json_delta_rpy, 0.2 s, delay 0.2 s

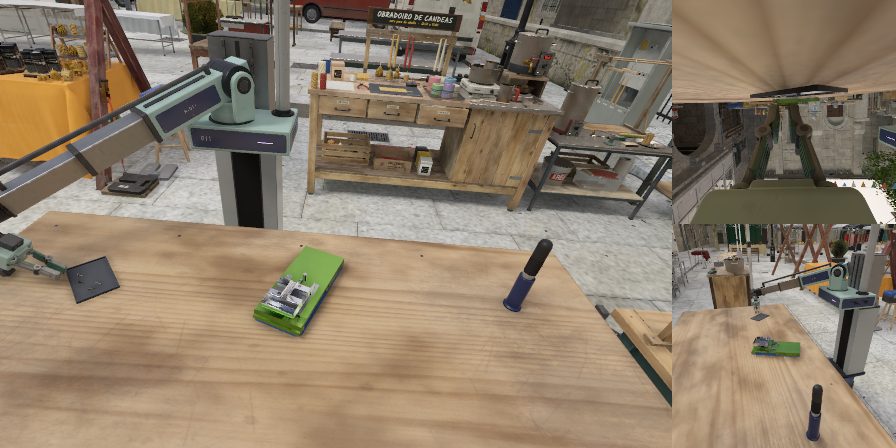R 641 -318 37, 5 88 -47, -100 6 1, 11. Base. Camera 1279 359 686, -82 4 -57, -1 100 8

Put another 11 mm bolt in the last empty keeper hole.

{"arm": {"position": {"x": 1.1, "y": 12.8, "z": -1.1}, "rotation": {"roll": 0.0, "pitch": 0.0, "yaw": -0.3}}}
